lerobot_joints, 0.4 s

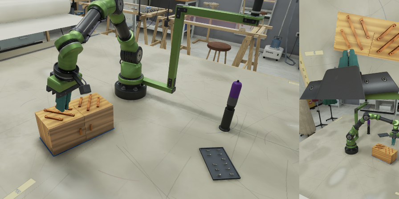R joints -9 32 9 77 -47 90 81, 479 63 939, 2 -27 -96, -100 -8 0, 6. Camera 879 607 1348, -75 -42 -51, -52 85 6
{"j1.pos": -8.9, "j2.pos": 32.4, "j3.pos": 8.5, "j4.pos": 76.9, "j5.pos": -47.5, "j6.pos": 89.8, "j7.pos": 81.5, "grip.pos": 6}

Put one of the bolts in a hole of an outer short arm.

{"j1.pos": -8.9, "j2.pos": 32.9, "j3.pos": 8.2, "j4.pos": 77.4, "j5.pos": -47.4, "j6.pos": 88.5, "j7.pos": 82.7, "grip.pos": 0}
